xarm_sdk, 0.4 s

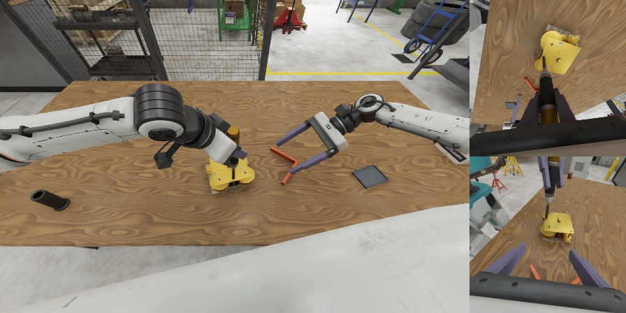R 425 -256 129, 0 77 -64, 100 0 0, 110. L 415 -82 219, 29 -50 -81, 86 50 0, 32. Base. Head -12 54. Camera 142 -15 575, 58 -12 -81, -21 -98 0
right.set_servo_cartesian([424.8, -255.6, 129.2, -179.8, -50.1, 90.0])
right.set_gripper_position(728)
left.set_servo_cartesian([414.9, -81.5, 219.0, 180.0, 35.5, 120.2])
left.set_gripper_position(213)
base.move(0.0, 0.0, 0.0)
head.move(-11.9, 53.9)

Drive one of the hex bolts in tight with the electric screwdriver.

right.set_servo_cartesian([424.7, -255.5, 129.3, -179.8, -50.1, 90.0])
left.set_servo_cartesian([414.4, -80.7, 215.0, 179.9, 35.4, 120.2])
left.set_gripper_position(144)
